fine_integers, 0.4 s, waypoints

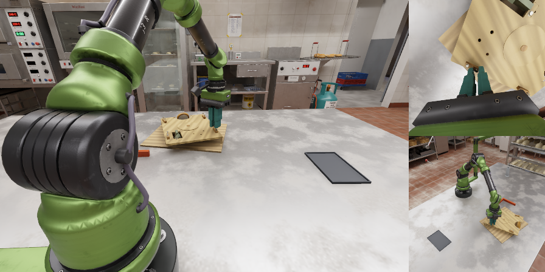R 471 -180 60, 0 0 -100, 62 79 0, 11. Camera -174 -122 314, 90 -2 -43, -3 -100 -1
47144,-17971,5958,10220,29692,-41,1112

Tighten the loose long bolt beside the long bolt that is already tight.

47296,-17695,5935,656,31368,-37,1112
